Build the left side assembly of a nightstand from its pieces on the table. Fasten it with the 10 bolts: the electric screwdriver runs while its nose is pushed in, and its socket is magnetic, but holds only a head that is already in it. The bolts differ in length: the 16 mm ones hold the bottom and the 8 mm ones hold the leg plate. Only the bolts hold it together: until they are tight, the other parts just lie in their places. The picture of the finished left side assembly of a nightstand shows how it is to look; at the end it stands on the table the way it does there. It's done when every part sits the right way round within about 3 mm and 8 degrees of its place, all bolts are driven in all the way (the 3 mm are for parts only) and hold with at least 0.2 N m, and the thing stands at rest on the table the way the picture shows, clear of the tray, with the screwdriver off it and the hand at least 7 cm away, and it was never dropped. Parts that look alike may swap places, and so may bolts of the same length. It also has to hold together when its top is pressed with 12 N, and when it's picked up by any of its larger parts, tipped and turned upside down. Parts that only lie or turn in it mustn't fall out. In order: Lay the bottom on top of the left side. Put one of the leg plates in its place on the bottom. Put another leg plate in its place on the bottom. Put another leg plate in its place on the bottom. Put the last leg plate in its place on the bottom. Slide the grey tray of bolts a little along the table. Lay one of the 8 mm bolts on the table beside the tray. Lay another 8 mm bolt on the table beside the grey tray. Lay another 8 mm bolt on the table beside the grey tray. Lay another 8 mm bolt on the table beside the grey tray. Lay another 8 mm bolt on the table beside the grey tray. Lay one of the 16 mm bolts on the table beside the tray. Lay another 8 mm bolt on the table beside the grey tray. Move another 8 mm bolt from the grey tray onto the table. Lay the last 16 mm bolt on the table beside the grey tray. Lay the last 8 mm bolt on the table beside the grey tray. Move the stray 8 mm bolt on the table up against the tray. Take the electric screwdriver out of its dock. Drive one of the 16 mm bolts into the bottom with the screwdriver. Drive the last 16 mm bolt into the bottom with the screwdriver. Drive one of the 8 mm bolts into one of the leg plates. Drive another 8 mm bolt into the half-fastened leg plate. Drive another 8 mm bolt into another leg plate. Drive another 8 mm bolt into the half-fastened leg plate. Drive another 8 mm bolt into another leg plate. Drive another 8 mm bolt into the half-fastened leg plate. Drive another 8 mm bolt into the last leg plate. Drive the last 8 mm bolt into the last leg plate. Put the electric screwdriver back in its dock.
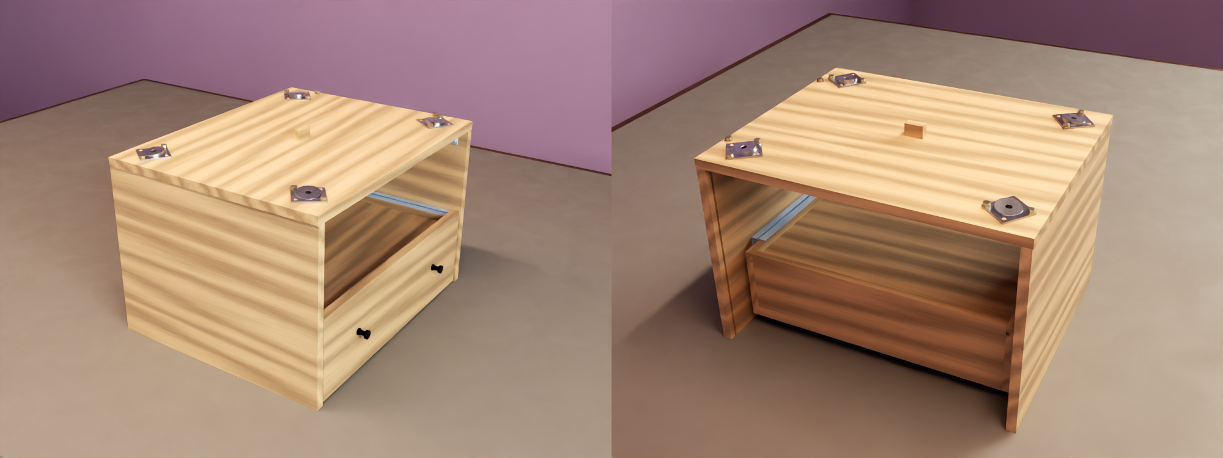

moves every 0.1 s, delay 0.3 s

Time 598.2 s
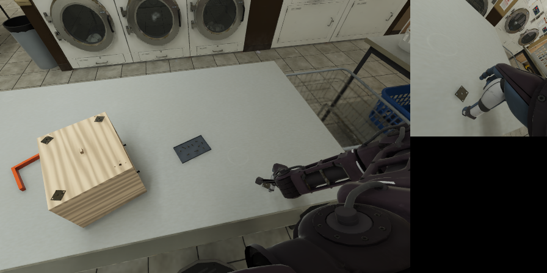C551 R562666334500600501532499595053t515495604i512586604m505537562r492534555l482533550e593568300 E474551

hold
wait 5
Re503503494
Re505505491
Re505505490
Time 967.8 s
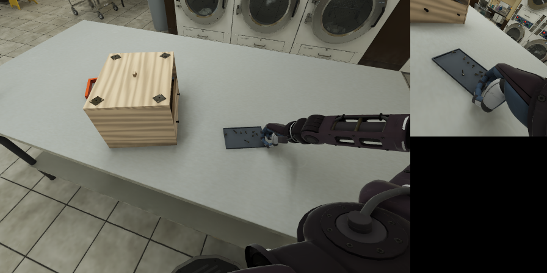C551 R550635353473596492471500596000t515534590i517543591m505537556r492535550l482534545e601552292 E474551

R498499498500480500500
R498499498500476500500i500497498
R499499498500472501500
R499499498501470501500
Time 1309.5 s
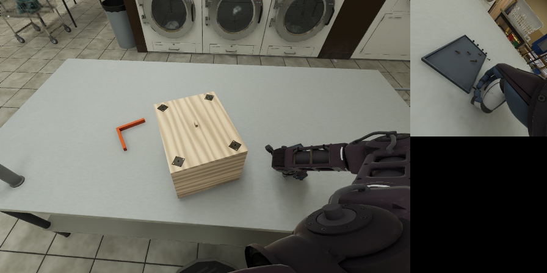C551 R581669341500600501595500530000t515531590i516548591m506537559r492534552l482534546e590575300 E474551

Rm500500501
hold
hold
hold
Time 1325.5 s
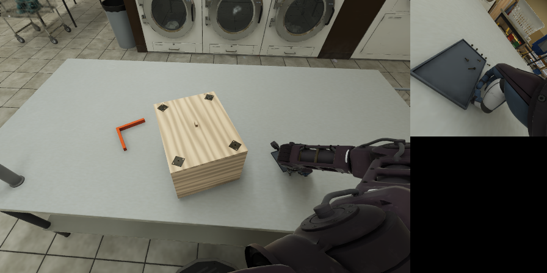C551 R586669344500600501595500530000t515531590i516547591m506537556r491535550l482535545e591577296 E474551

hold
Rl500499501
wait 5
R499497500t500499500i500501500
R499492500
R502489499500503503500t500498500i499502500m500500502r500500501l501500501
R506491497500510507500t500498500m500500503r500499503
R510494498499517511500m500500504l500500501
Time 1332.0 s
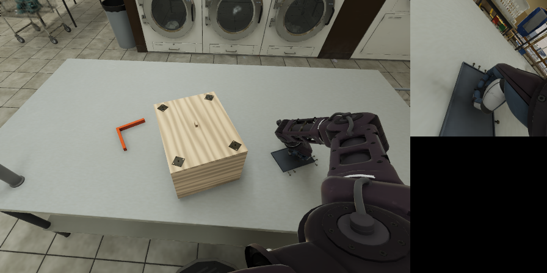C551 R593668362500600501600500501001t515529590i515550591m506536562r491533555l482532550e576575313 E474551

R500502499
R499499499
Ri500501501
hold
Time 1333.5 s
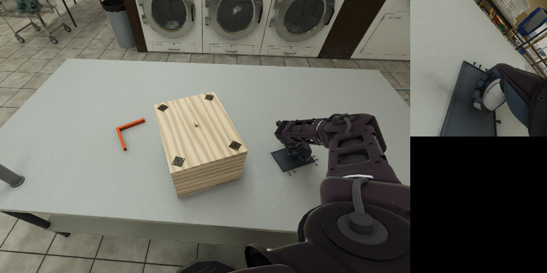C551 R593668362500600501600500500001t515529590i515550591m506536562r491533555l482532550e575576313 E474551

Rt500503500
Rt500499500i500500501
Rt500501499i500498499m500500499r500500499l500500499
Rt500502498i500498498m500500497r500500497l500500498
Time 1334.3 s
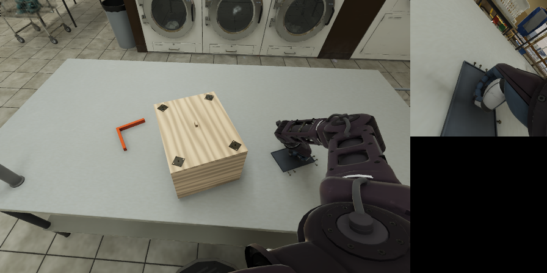C551 R593669362500600501600500500000t515533590i516544591m506537561r491533554l482533549e575576313 E474551

Rm500500498l500500498
Rr500501498l500501499e506513489
Rl500501499
R502498498m500501499l500501499
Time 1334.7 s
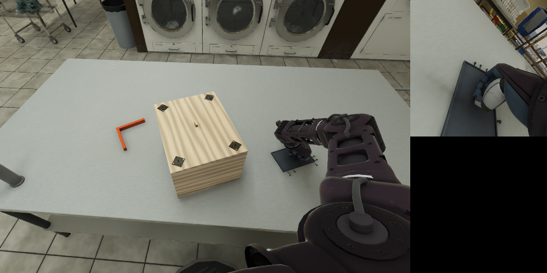C551 R593669362500600501600500501000t515533590i516544591m506537557r491533552l483533547e575576313 E474551

R500495499r500501499
R499492499
R499492498
R499492495
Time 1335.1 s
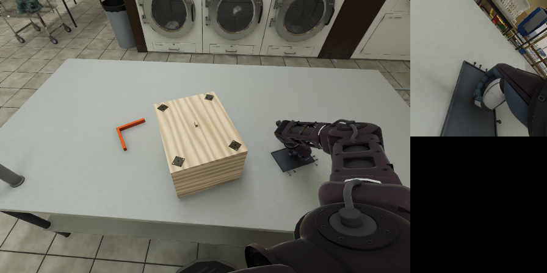C551 R593668362500600501600500501000t515533590i516544591m506537556r492534550l482534545e577579310 E474551

R499492492
R500494493
hold
hold
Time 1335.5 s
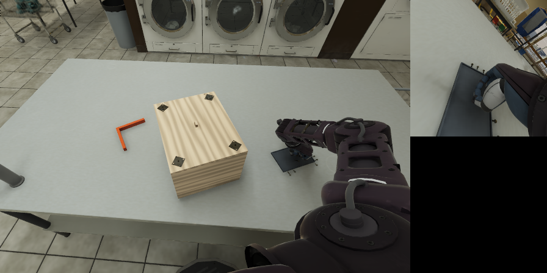C551 R593666361500600501600500501000t515533590i516544591m506538555r492535549l482534545e579577309 E474551

hold
hold
hold
hold
hold
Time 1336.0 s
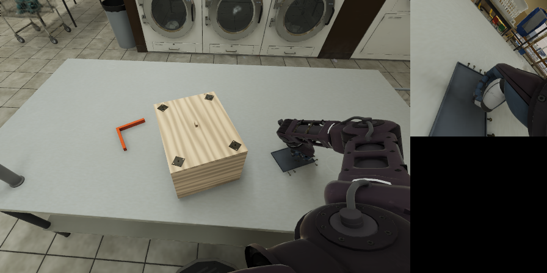C551 R593664359500600501600500500000t515533590i516544591m506538555r492535549l482534545e581575309 E474551

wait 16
R499500497501499500500
R498499489501493500500
R497499480500487500500
R497499474500484500500
R497500474500485500500
R497502479500487500500t500503498
R497504486500490500500
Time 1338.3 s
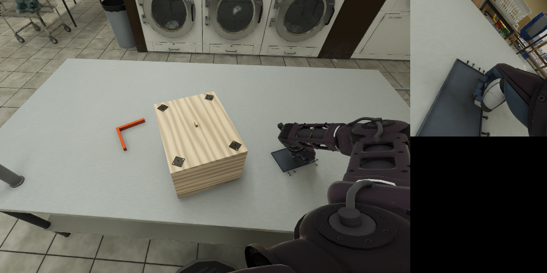C551 R592664355500600501599499510000t515533590i516544591m506538555r492535549l482534545e585573306 E474551

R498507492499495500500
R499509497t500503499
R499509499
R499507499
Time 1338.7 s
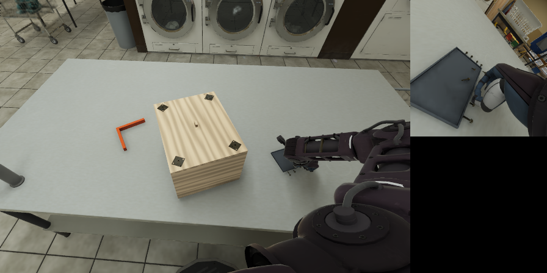C551 R591665347500600502596499529000t515533590i516544591m506538555r492535549l482534545e591569302 E474551

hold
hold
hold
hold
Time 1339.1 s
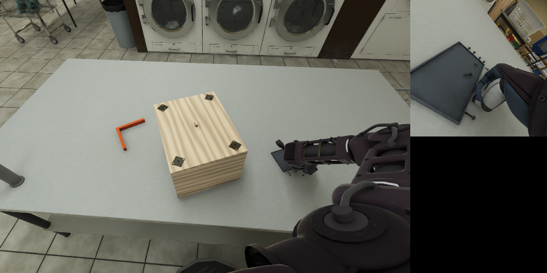C551 R591669346500600501595500530000t515535590i516543591m506538555r492535549l482534545e590572302 E474551

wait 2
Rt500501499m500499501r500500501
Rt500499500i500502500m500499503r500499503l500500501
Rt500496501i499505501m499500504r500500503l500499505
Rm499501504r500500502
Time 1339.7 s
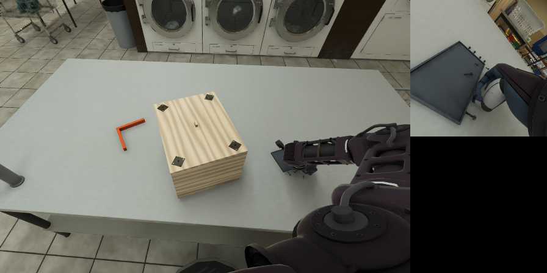C551 R591669346500600501595500530000t515535590i516543591m506538555r492535549l482534545e589572302 E474551

Rr500500502
Rm500500502
Rr500500502
Rm500500501
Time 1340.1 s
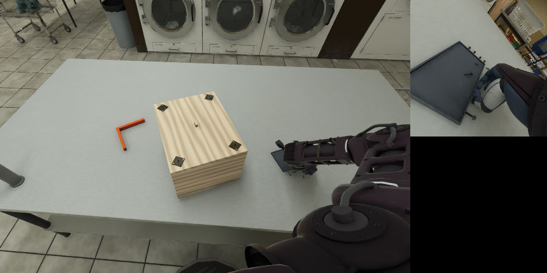C551 R591669346500600501595500530000t515531591i515548592m505537560r492535552l482533549e589572302 E474551

Rm500500501
Rt500499500r500499501
hold
hold
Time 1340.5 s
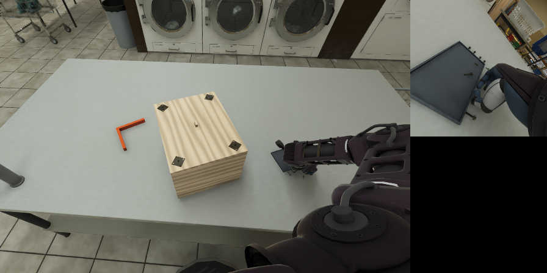C551 R591669346500600501595500530000t515531591i515548592m505537561r492534555l482533550e590572302 E474551

hold
hold
hold
Rt500501500
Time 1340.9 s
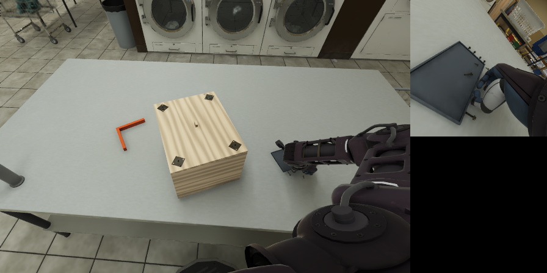C551 R591669346500600501595500530000t515530591i515548592m505537562r492533555l482533550e590572302 E474551

hold
hold
hold
hold
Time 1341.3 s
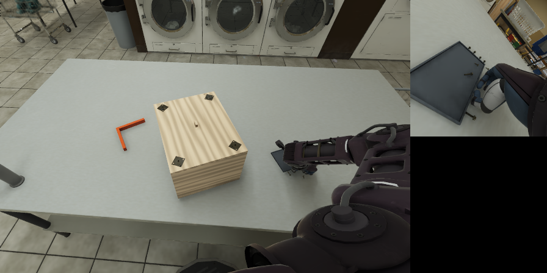C551 R591669346500600501595500530000t515530591i515548592m505537562r492533555l482533550e590572302 E474551

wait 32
R500495499
R500491498t500499500i500501500
R501489495
R501489492t500498500i500502500
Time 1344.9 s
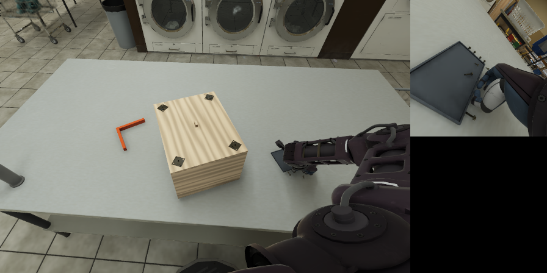C551 R591669346500600501595500530000t515531591i515548592m505537562r492533555l482533550e589572302 E474551

R503489490
R502490489
R501493493
R500497497
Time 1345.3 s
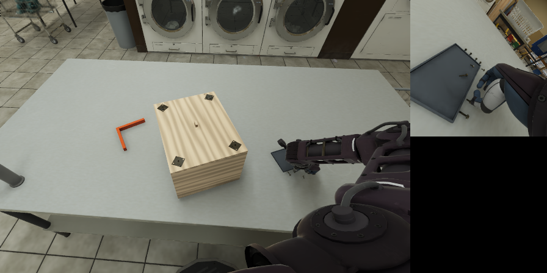C551 R592665344500600501595500530001t515530591i515549592m505537562r492533555l482533550e592568300 E474551

hold
hold
hold
hold
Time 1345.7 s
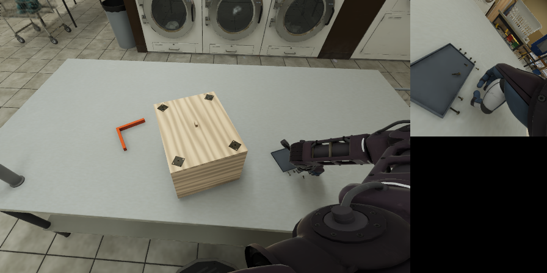C551 R592662341500600501595500530002t515529591i515550592m505537562r492533555l482533550e594566299 E474551

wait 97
R500500501500498500500
R500500505500489500500
R501501510500480500500
R502502513500475500500
R503502514501474500500
R503501513501474500500
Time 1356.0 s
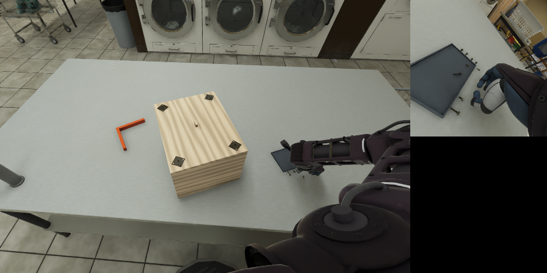C551 R593663342500600501593500536002t515529591i515550592m505537562r492533555l482533550e594565298 E474551

R502500513500474500500
R502500514500473500500
R502501514500475500500
R502505510501481500500
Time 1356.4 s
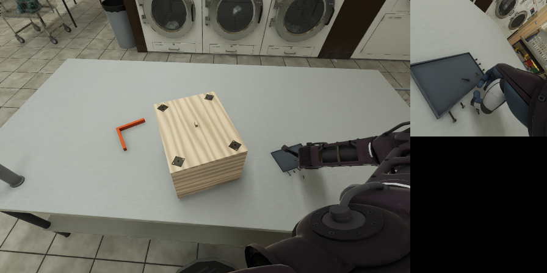C551 R594664348500600501574500567002t515529591i515550592m505537562r492533555l482533550e596564297 E474551

R500507506501489500500
R499505502500495500500
R499502500
hold
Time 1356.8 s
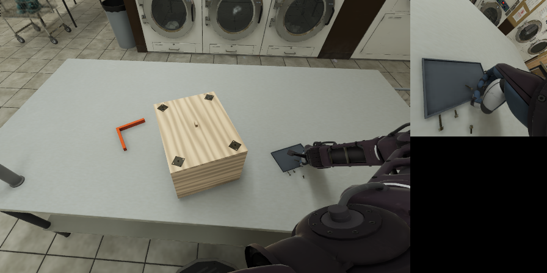C551 R595665353500600501547500588002t515529591i515550592m505537562r492533555l482533550e596564297 E474551

hold
hold
hold
hold
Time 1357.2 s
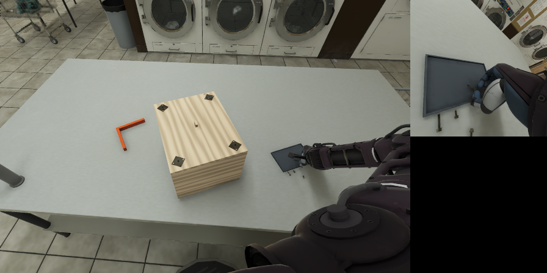C551 R595666354499600500543500590002t515529591i515550592m505537562r492533555l482533550e595566297 E474551

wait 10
R499499500
R497499501
R495499502
R494500503
R494500503
R495501502
R497502501
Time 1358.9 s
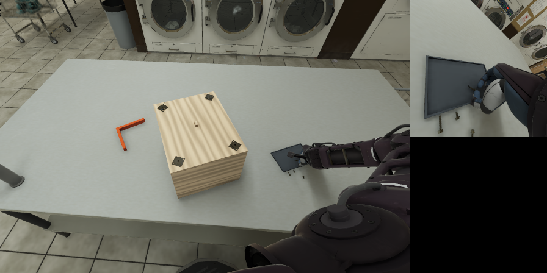C551 R594666354499600500543500590002t515529591i515550592m505537562r492533555l482533550e595566297 E474551

R498502500
R499502500500501500500
R499502499
R499502499
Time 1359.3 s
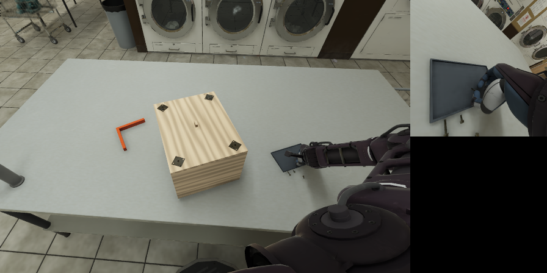C551 R592667355499600500543500590002t515529591i515550592m505537562r492533555l482533550e594567298 E474551

R499502499
R499503500
hold
R499499499
